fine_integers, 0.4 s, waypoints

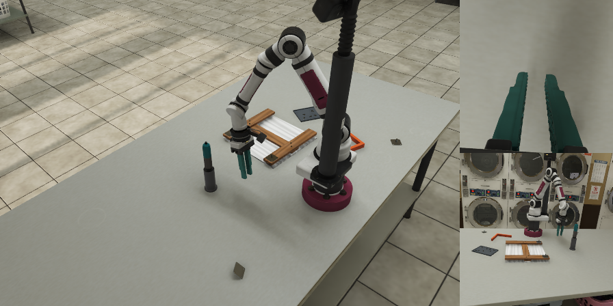R 227 165 84, -20 7 -98, -6 99 8, 20. Camera -442 906 975, 55 -55 -62, -73 -68 -5
22669,16458,8375,1007,-29402,-1128,1981

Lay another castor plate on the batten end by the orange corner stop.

15882,31532,7799,3844,-27253,-626,5181
